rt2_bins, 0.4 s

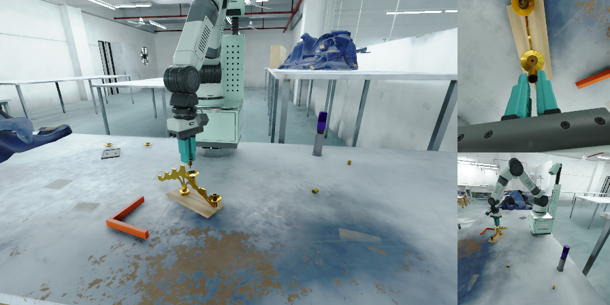R 444 15 146, 0 0 -100, 87 -49 0, 14. Camera 1032 231 401, -92 -14 -36, -15 99 0

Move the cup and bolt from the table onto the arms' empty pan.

0 131 133 118 128 128 131 225
